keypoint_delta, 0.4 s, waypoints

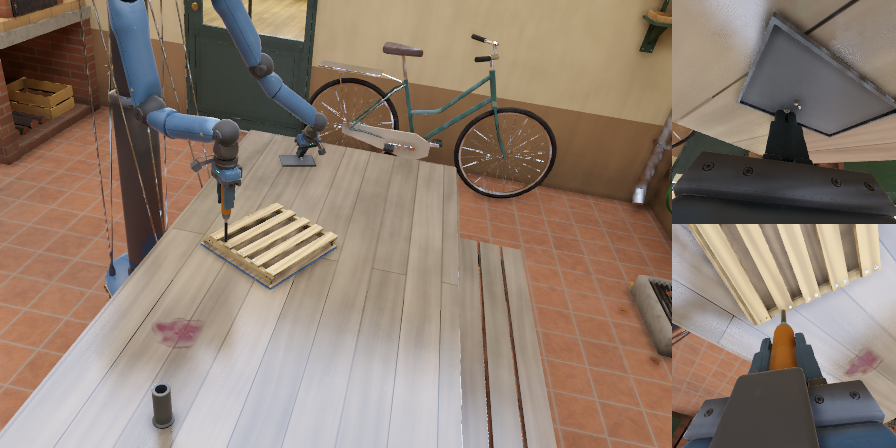R -232 861 1414, 0 100 0, 60 0 -80, 30. L -37 1045 2183, -28 86 42, -83 0 -56, 2. Base. Camera 1065, 6 54 84, 99 -12 0

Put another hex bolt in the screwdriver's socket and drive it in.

R500507500516500477481501524 L499501500504501503496501498 B500500500
